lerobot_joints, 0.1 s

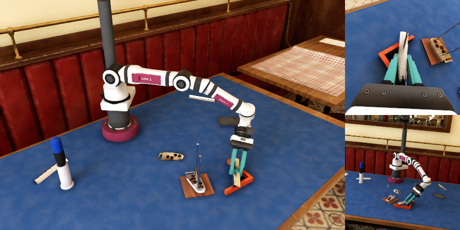R joints 11 82 35 -74 87 -107, 513 -272 29, -17 -70 -70, -98 6 17, 23. Camera 354 -1134 804, -8 85 -52, 100 9 0
{"j1.pos": 10.5, "j2.pos": 82.2, "j3.pos": 35.4, "j4.pos": -73.7, "j5.pos": 87.1, "j6.pos": -106.9, "grip.pos": 29}

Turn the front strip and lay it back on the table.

{"j1.pos": 10.7, "j2.pos": 77.6, "j3.pos": 44.6, "j4.pos": -73.0, "j5.pos": 79.4, "j6.pos": -96.6, "grip.pos": 24}
